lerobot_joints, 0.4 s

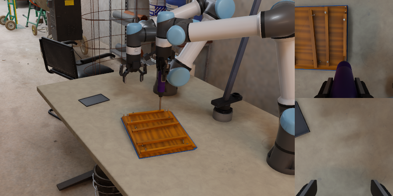R joints -15 -32 142 110 90 -90, 332 -354 910, 0 0 -100, -97 26 0, 83. L joints 55 17 87 103 90 40, 296 -151 999, 0 0 -100, -26 -97 0, 36. Camera 1157 989 1547, -51 -75 -43, -83 55 4
{"right_j1.pos": -15.4, "right_j2.pos": -31.7, "right_j3.pos": 141.7, "right_j4.pos": 110.2, "right_j5.pos": 90.1, "right_j6.pos": -90.5, "right_grip.pos": 97, "left_j1.pos": 54.9, "left_j2.pos": 16.7, "left_j3.pos": 86.7, "left_j4.pos": 103.4, "left_j5.pos": 89.9, "left_j6.pos": 40.1, "left_grip.pos": 42}

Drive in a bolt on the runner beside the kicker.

{"right_j1.pos": -15.4, "right_j2.pos": -31.7, "right_j3.pos": 141.7, "right_j4.pos": 110.2, "right_j5.pos": 90.1, "right_j6.pos": -90.5, "right_grip.pos": 97, "left_j1.pos": 55.1, "left_j2.pos": 16.6, "left_j3.pos": 86.5, "left_j4.pos": 103.2, "left_j5.pos": 90.2, "left_j6.pos": 40.2, "left_grip.pos": 31}
